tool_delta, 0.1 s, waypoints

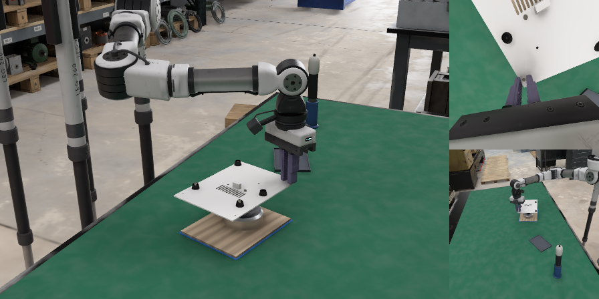R 135 557 1120, 1 100 0, -59 1 81, 12. Base. Camera 670, 0 40 92, 100 1 0

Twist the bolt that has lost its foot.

R500500499500500518488 B500500500
